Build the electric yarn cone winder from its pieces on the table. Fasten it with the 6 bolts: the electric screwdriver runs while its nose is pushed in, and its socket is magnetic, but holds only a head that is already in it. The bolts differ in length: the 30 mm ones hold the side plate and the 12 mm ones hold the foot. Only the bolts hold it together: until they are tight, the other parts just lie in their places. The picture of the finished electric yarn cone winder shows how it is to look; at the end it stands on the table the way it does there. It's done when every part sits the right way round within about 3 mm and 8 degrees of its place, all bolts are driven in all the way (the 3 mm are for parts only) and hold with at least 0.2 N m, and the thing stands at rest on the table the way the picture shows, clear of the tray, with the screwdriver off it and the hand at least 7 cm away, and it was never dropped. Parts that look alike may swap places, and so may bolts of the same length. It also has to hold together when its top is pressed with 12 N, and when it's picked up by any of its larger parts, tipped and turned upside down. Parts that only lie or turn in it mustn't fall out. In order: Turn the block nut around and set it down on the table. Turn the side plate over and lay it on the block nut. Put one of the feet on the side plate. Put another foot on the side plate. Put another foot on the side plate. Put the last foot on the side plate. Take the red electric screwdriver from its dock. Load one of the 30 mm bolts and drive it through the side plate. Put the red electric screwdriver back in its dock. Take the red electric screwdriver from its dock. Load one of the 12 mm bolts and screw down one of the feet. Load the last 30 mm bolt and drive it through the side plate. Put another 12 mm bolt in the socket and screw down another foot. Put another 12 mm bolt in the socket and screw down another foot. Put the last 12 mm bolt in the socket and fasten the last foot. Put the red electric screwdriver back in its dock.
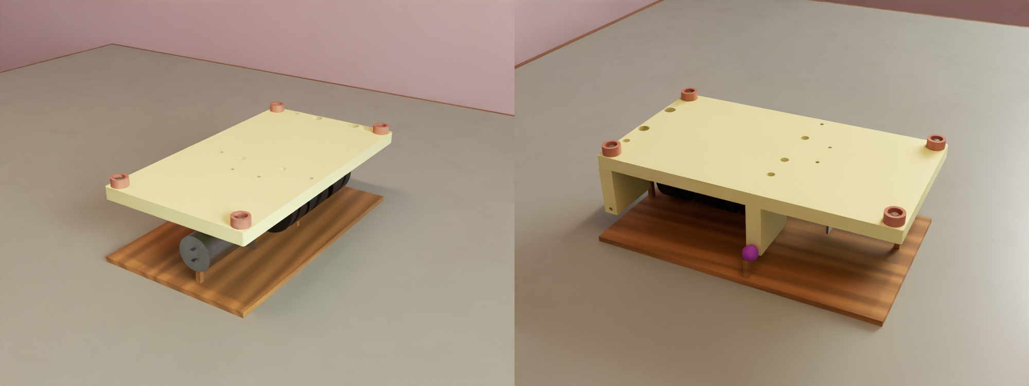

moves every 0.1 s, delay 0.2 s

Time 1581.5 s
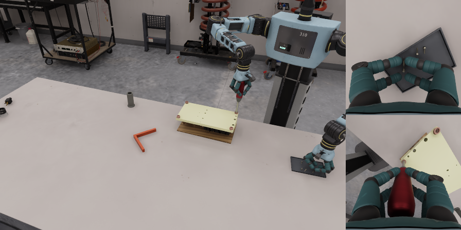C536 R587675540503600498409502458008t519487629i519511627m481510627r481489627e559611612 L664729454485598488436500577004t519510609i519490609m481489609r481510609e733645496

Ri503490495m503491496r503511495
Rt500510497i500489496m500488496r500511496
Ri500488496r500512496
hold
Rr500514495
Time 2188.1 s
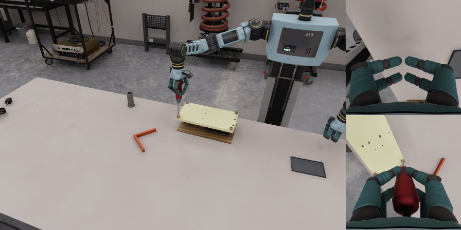C536 R507670532504600492429497430005t520489629i519511629m481506627r481493628e551631596 L697720498482598509454500411004t519510609i519490609m481490609r481510609e771634522

hold
hold
hold
hold
hold
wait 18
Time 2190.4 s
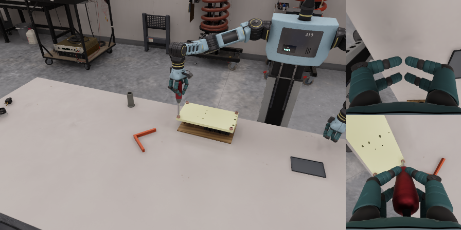C536 R507670532504600492429497430005t520489629i519511629m481506627r481493628e551631596 L697720498482598509454500411004t519510609i519490609m481490609r481510609e771634522

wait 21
R501499501
hold
R501500501
R502501501
R502501502
hold
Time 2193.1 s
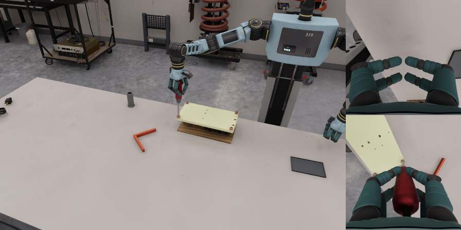C536 R507670532504600492429497430005t520489629i519511629m481506627r481493628e551631596 L697720498482598509454500411004t519510609i519490609m481490609r481510609e771634522

R501500502
hold
R501499502
hold
hold
